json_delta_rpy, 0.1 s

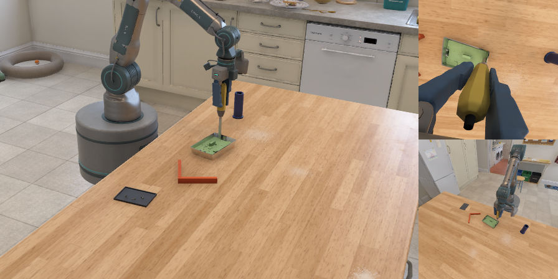R 476 19 166, -2 0 -100, 17 99 0, 30. Base. Camera 1198 -1686 914, -37 82 -44, 90 43 3

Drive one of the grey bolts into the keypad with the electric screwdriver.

{"arm": {"grip": 0.23}}
